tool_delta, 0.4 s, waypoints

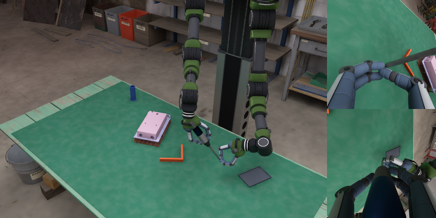R 188 994 1231, 57 81 -14, 79 -50 35, 26, tips 0 -21 144, 12 23 146, -12 21 146. L 278 1117 1208, -69 72 -4, -56 -50 66, 0, tips 0 3 128, 12 -3 130, -12 -4 130. Base. Camera 1231, -1 55 84, 100 1 0

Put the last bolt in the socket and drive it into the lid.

R500501500500500500485t500518493i500482494m500488497 L501501500508515497500t500497498i500503498m500504497 B500500500
